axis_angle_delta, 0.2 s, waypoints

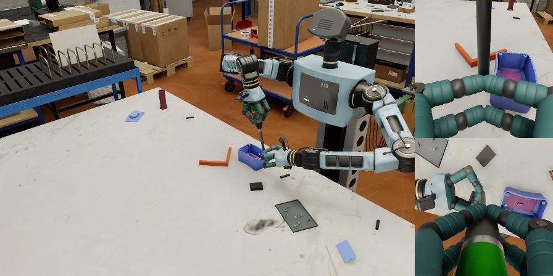R 446 -29 266, -4 21 -98, 17 -96 -22, 0, tips 21 -4 126, 19 8 128, -19 10 129, -19 -13 130. L 439 0 109, 16 -94 -30, -98 -17 0, 0, tips 19 4 109, 19 -5 109, -19 -5 110, -19 6 109. Base. Camera 1330 863 929, -50 -70 -51, -79 61 -6

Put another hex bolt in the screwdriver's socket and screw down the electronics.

right position: 0.0 0.0 0.1; rotation: 0.14 -0.94 -0.30 0.3; thumb: -0.3 1.3 -0.8; index: 0.0 -2.9 -2.0; middle: 0.0 -3.1 -2.1; ring: 0.0 3.4 -2.3
left position: 0.0 0.1 -0.1; rotation: 0.81 0.16 0.57 0.4; thumb: 0.0 0.3 0.0; index: 0.0 -0.3 0.0; middle: 0.0 -0.3 0.0; ring: 0.0 0.3 0.0
base: 0.0 0.0 0.0
